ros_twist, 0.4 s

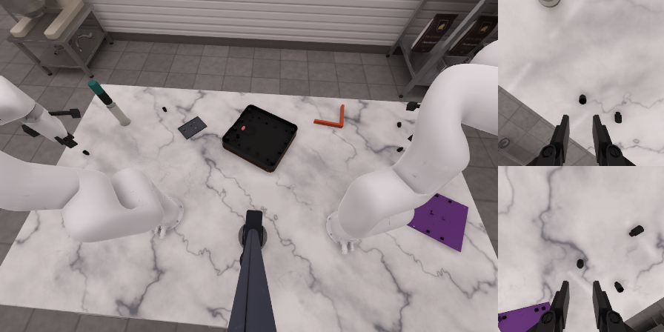R 420 -618 118, 0 1 -100, 71 -70 0, 32. L 291 746 113, 0 0 -100, -72 -70 0, 32. Camera -98 5 787, 44 4 -90, 8 -100 0

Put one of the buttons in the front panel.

right_twist: {linear: {x: 0.000, y: -0.005, z: -0.100}, angular: {x: -0.01, y: 0.01, z: -0.02}}
right_gripper: {position: 0.032}
left_twist: {linear: {x: 0.000, y: 0.007, z: -0.102}, angular: {x: 0.00, y: 0.01, z: 0.04}}
left_gripper: {position: 0.032}
